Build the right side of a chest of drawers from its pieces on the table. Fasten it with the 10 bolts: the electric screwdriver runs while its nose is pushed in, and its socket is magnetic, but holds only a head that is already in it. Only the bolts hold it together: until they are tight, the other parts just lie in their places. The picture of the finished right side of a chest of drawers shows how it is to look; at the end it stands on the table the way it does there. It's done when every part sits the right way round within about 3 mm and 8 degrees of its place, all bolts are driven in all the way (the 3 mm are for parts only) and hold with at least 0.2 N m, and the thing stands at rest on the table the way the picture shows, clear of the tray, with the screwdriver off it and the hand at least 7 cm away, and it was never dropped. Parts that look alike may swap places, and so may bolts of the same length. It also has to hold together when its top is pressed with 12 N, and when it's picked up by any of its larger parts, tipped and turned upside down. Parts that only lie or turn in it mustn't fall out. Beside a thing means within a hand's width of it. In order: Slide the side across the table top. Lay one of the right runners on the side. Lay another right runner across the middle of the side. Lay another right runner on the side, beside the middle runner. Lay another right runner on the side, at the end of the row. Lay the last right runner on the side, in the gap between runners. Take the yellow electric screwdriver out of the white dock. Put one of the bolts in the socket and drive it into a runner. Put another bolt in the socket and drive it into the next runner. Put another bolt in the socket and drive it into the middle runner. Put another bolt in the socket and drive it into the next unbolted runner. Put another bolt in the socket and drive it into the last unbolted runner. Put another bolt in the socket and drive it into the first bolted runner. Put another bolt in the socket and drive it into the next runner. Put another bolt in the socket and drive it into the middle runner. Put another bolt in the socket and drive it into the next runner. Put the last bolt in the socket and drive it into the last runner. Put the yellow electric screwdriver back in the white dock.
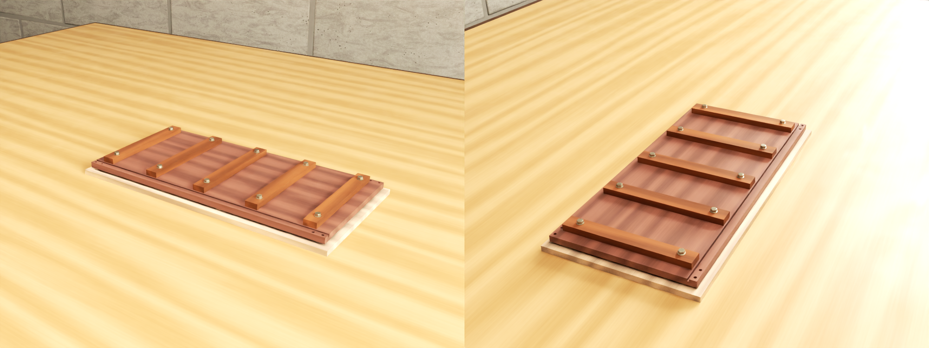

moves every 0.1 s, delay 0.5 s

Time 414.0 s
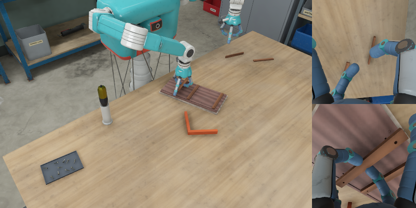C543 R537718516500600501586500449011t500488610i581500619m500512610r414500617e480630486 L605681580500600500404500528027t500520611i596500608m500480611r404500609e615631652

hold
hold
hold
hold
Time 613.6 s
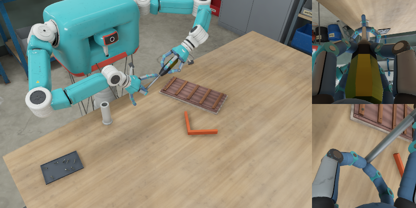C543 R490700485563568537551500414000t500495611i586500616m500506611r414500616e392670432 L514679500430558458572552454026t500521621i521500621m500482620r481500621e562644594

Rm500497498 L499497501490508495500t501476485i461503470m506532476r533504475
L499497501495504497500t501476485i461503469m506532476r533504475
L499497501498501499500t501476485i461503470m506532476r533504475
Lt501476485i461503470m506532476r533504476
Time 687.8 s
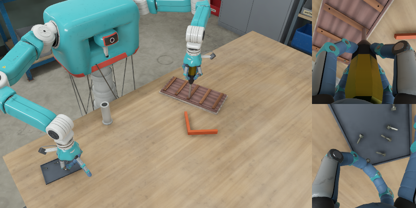C543 R422719395500600501556500583000t500495611i586500616m500506611r414500616e359648428 L544687496501600499571499430027t500521620i521500621m500481620r481500620e557630568

Lt501475484i461505470m505532476r533505475
Lt501475484i461505470m505532476r533505475
Lt501475484i461505470m505532476r533505475
Lt501475484i461505470m505532476r533505475
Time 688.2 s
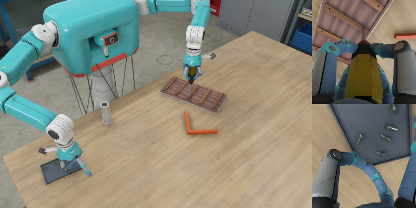C543 R422719395500600501556500583000t500495611i586500616m500506611r414500616e359648428 L544687496501600499571499430027t500521620i521500621m500481620r481500620e557630568

Lt501475484i461505470m505532476r533505475
Lt501475484i461505470m505532476r533505475
Lt501475484i461505470m505532476r533505475
Lt501475484i461505470m505532476r533505475
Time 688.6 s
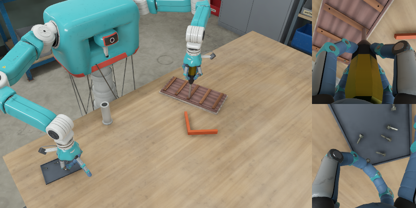C543 R422719395500600501556500583000t500495611i586500616m500506611r414500616e359648428 L544687496501600499571499430027t500521620i521500621m500481620r481500620e557630568

Lt501475484i461505470m505532476r533505475
Lt501475484i461505470m505532476r533505475
R500497501 L500504502t501475484i461505470m505532476r533505475
R500493501 Lt501475484i461505470m505532476r533505475
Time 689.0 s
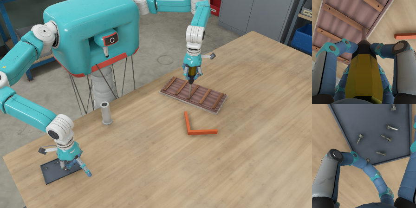C543 R422719395500600501556500583000t500495611i586500616m500506611r414500616e359648428 L544687496501600499571499430027t500521620i521500621m500481620r481500620e557630568

R501485501499499500500 L500502501t501475484i461505469m505532476r533505475
R501478502500497499500 L500501501500500501500t501475484i461505469m505532476r533505475
R504471507501491498500 L501500501500500502500t501475484i461505469m505532476r533505475
R509467513501483497500 L502499502500500502500t501475484i461505470m505532476r533505475
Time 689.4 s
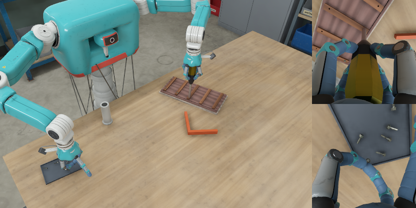C543 R422719396500600501556500583000t500495611i586500616m500506611r414500616e359648428 L544687496501600499571499430027t500521620i521500621m500481620r481500620e557630568

R514468520502474496500 L504499503499500503500t501475484i462505470m505532476r533505475
R518472526502466494500 L505500504498500505500t501475484i461505469m505532476r533505475
R520474529501462492500 L507501505497500506500t501475484i461505469m505532476r533505475
R521475530500460491500 L508500506496500507500t501475484i461505469m505532476r533505475
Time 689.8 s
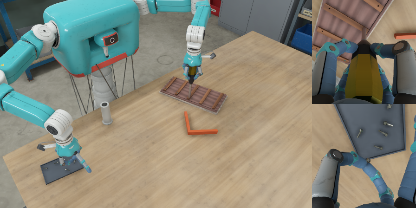C543 R422714396500600500554500584000t500495611i586500616m500506611r414500616e358645428 L544687496501600499571499430027t500521620i521500621m500481620r481500620e557629568

R521475530499460490500 L509500506495500507500t501475484i461505469m505532476r533505475
R521476530499460490500 L509502506495500507500t501475484i461505469m505532476r533505475
R521478530498460490500 L509502506496500507500t501475484i461505469m505532476r533505475
R522480530497460489500 L509503507496500507500t501475484i461505469m505532476r533505475
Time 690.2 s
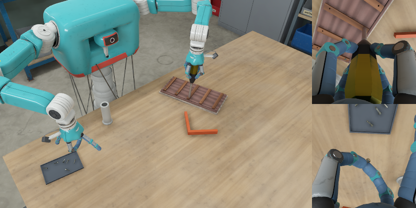C543 R428701404506600504521495598000t500495611i586500616m500506611r414500616e357641428 L545686497496600498571501430027t500521620i521500621m500481620r481500620e558630570

R523485531495460488500e507500498 L509503506496500507500t501475484i461505468m505532476r533505475
R523491531494461487500 L509503507496500507500i461505469m505532476r533505475
R522495530494462487500 L508503506496500507500i461505469m505532476r533505475
R521498529493462486500 L508504506496500507500t501475484i461505468m505532476r533505475
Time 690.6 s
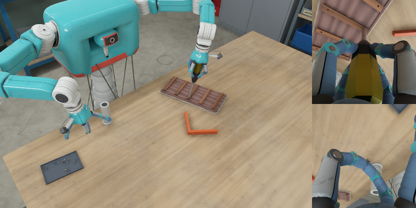C543 R438690419517598510455499589000t500496611i586500616m500506611r414500616e358639428 L549686499485598490571504429027t500521620i521500621m500481620r481500620e560632576

R521499529492462486500 L508504506496500507500i461505469m505532476r533505475
R521499529490462485500 L507503506496500507500i461505469m505532476r533505475
R521499530490463484500 L507502506496500507500t501475484i461505469m505532476r533505475
R520499530489463484500 L506500505496500507500i461505469m505532476r533505475
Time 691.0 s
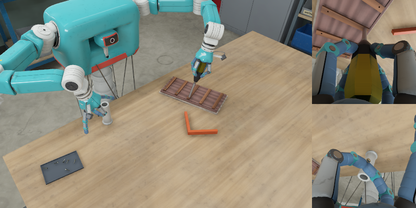C543 R447685430526595515418514555000t500496611i586500616m500506611r414500616e361639427 L552687501476596485570507429027t500521620i521500621m500481620r481500620e561635581

R520498529488464483500 L505495504497500506500i461505469m505532476r533505475
R521498529487465483500 L505490503497500504500t501475484i461505469m505532475r533505475
R521498530486466482500 L503485503498500503500t501475484i461505469m505532475r533505475
R521499531485466482500 L500484503499500502500t501475484i461505469m505532476r533505475
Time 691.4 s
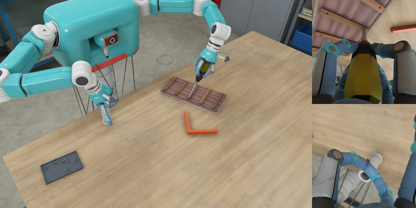C543 R457685444536591522408538493000t500496611i586500616m500506611r414500616e366644426 L556689503465591479569510429027t500521620i521500621m500481620r481500620e562638585

R521499530484466481500e519509501 L495484502500498503500t501475484i461505469m505532476r533505475
R521499530483467481500 L490486502500496505500t501475484i461505469m505532476r533505475
R521502529483469480500 L483489504500493508500t501475484i461505469m505532475r533505475
R522506529483470480500 L477493505501490512500i461505469m505532476r533505475
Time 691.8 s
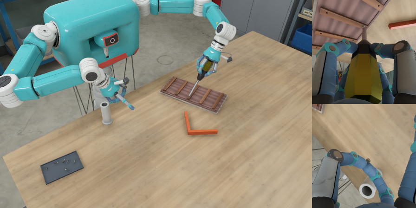C543 R467685456545585527437552442000t500496611i586500616m500506611r414500616e373650426 L558687504458587475569512428027t500521620i521500621m500481620r481500620e562640588

R520515528482471481500 L473496506501488514500i461505469m505532476r533505475
R518523526483474482500 L471497506502488515500i461505469m505532476r533505475
R516527523485478484500 L469498506503489516500i461505469m505532476r533505475
R514527519487481486500 L468498505503489517500i461505469m505532476r533505475
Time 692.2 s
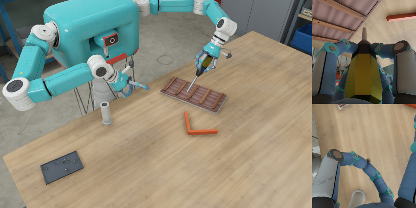C543 R477685469553578532489544411000t500496611i586500616m500506611r414500616e381654426 L555682505454584473571516431027t500521620i521500621m500481620r481500620e562638590

R510520513490487490500 L470497505503489516500i461505469m505532476r533505475
R506511509494493494500 L471496504503491515500i461505469m505532476r533505475
R502504505497497497500 L473496500502494512500i461505469m505532476r533505475
L476497496501496508500i461505469m505532476r533505475
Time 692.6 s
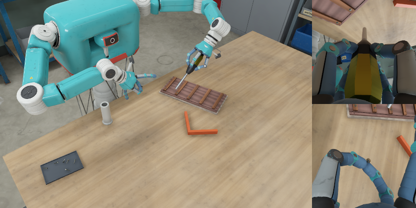C543 R485691479559572536531521407000t500496611i586500616m500506611r414500616e389662428 L545681507444576466576531443027t500521620i521500621m500481620r481500620e562640596

L479495493501498504500t501475484i461505469m505532476r533505475
R499498500 L480494492t501475484i461505469m505532476r533505475
L483494492t501475484i461505469m505532476r533505475e501496491
L486495493t501475484i461505469m505532476r533505475
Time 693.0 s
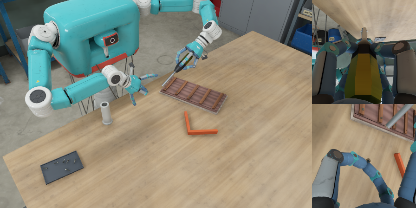C543 R490700485563568538551500414000t500496611i586500616m500506611r414500616e393669431 L531680508432561460573553457027t500521620i521500621m500481620r481500620e562642602

L490495494t501475484i461505469m505532476r533505475
L492495496t501475484i461505469m505532476r533505475
L494497498t501475484i461505469m505532476r533505475
L496497499t501475484i461505469m505532476r533505475
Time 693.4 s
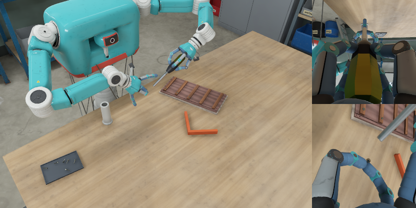C543 R490701485563568538552500414000t500496611i586500616m500506611r414500616e393669431 L522679505430558458571558460027t500521620i521500621m500481620r481500620e562643600

Lt501475484i461505469m505532476r533505475
Lt501475484i461505469m505532476r533505475
Lt501475484i461505469m505532476r533505475
Lt501475484i461505469m505532476r533505475
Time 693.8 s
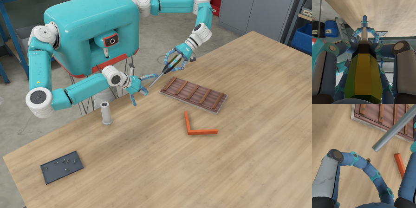C543 R490701485563568538552500414000t500496611i586500616m500506611r414500616e393670431 L518678503430558458571557460027t500521620i521500621m500481620r481500620e562642597

Lt501475484i461505469m505532475r533505474
Lt501475484i461505469m505532475r533505474
Lt501475484i461505469m505532476r533505475
Lt501475484i461505469m505532476r533505475
Lt501475484i461505469m505532476r533505475
Lt501475484i461505469m505532475r533505474
Lt501475484i461505469m505532475r533505474
Lt501475484i461505469m505532476r533505475
Lt501475484i461505469m505532476r533505475
Lt501475484i461505469m505532476r533505475
Lt501475484i461505469m505532475r533505474
Lt501475484i461505469m505532475r533505474
Lt501475484i461505469m505532476r533505475
Lt501475484i461505469m505532476r533505475
Lt501475484i461505469m505532476r533505475
Lt501475484i461505469m505532475r533505474
Lt501475484i461505469m505532475r533505474
Lt501475484i461505469m505532475r533505474
Lt501475484i461505469m505532476r533505475
Lt501475484i461505469m505532476r533505475
Lt501475484i461505469m505532476r533505475
Lt501475484i461505469m505532475r533505474
Lt501475484i461505469m505532475r533505474
Lt501475484i461505469m505532475r533505474
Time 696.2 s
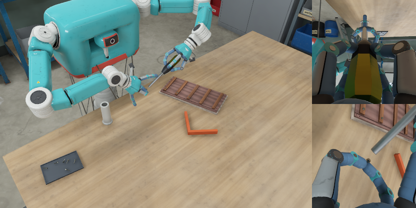C543 R490701485563568538552500414000t500496611i586500616m500506611r414500616e393670431 L517678502430558458571557460027t500521620i521500621m500481620r481500620e562642596

Lt501475484i461505469m505532476r533505475
Lt501475484i461505469m505532476r533505475
Lt501475484i461505469m505532475r533505474
Lt501475484i461505469m505532475r533505474
Lt501475484i461505469m505532475r533505474
L499498500497502499500t501475484i461505469m505532476r533505475
L497498499491506495500t501475484i461505469m505532476r533505475
L496498497487510492500t501475484i461505469m505532476r533505475
L496498497488510492500t501475484i461505469m505532475r533505474
L496500497491508495500t501475484i461505469m505532475r533505474
L496500498t501475484i461505469m505532475r533505474
R499497501 L496501498498501499500t501475484i461505469m505532475r533505474
L497501499t501475484i461505469m505532475r533505474
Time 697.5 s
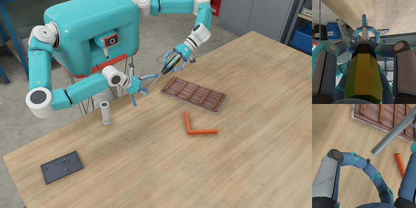C543 R490701485563568538552500414000t500496611i586500616m500506611r414500616e393670431 L516678502430558458571550451027t500521620i521500621m500481620r481500620e562643596

L497500500498501499500t501475485i461505470m505532476r533505475
R500498501m500496497 L498499500495504497500i461505470m505532476r533505475
L498499500492507495500t501475484i461505469m505532476r533505475
L498499501491507495500t501475484i461505469m505532476r533505475
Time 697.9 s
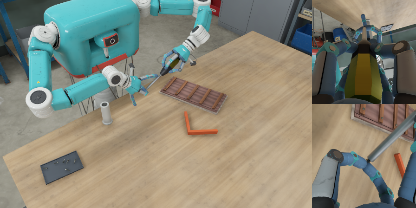C543 R490701485563568538552500414000t500496611i586500616m500506611r414500616e393670431 L515679500430557458569540440027t500521620i521500621m500481620r481500620e562646594

L498499501495504497500i461505470m505532476r533505475
L498498501502498501500i461505470m505532476r533505475
L498498500509493505500t501475484i461505469m505532476r533505475
L499498501513489508500i461505470m505532476r533505475
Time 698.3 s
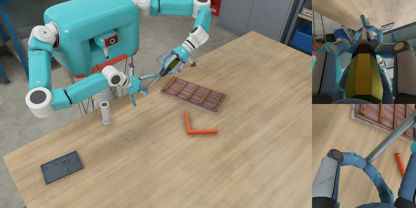C543 R490701485563568538552500414000t500496611i586500616m500507611r414500616e393669431 L514680500430557458567535435027t500521620i521500621m500481620r481500620e562647594

L499498501515488508500i461505470m505532476r533505475
L499497501514489508500t501475484i461505469m505532476r533505475
L499497500509492506500i461505469m505532476r533505475
L499498500500500500500t501475484i461505469m505532476r533505475
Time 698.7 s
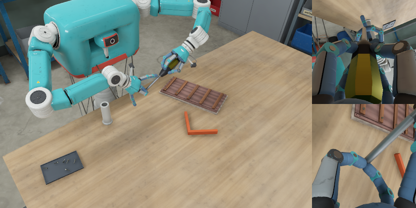C543 R490701485563568538552500414000t500495611i586500616m500507611r414500616e393670431 L514680500430557458567532433027t500521620i521500621m500481620r481500620e562647594

L499498500491507495500i461505470m505532476r533505475
L499498500486511492500i461505470m505532476r533505475
L499498501486512492500i461505470m505532476r533505475
L499497501488510493500i461505470m505532476r533505475
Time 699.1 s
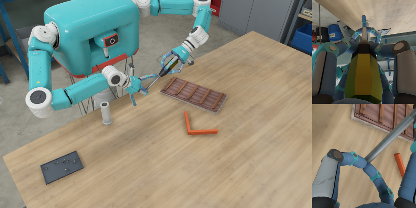C543 R490701485563568538552500414000t500495611i586500616m500507611r414500616e393669431 L514680500430558458571550450027t500521620i521500621m500481620r481500620e562645594

L498497501492506495500t501475484i461505469m505532475r533505474
L498497501496503498500t501475484i461505469m505532475r533505474
Li461505470m505532476r533505475
L499498500i461505470m505532476r533505475
